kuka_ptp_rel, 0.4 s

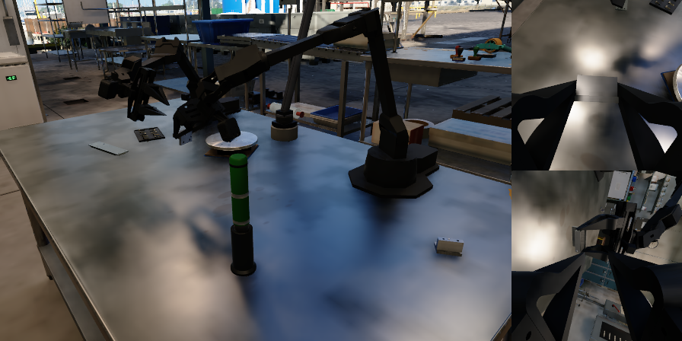R joints 34 46 50 74 66 -14, 484 32 201, -18 94 -29, -29 23 93, 28. L joints 33 18 91 36 41 -60, 473 112 146, 24 -62 -75, -94 -33 -3, 43. Camera 915 945 438, -58 -71 -40, -77 64 -3

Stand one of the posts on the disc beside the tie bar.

R: PTP_REL {A1 -0.07, A2 0.13, A3 -0.17, A4 0.33, A5 0.00, A6 -0.01}
L: PTP_REL {A1 1.28, A2 -2.66, A3 1.98, A4 10.02, A5 -7.02, A6 -16.87}
L: GRIP(33.0)
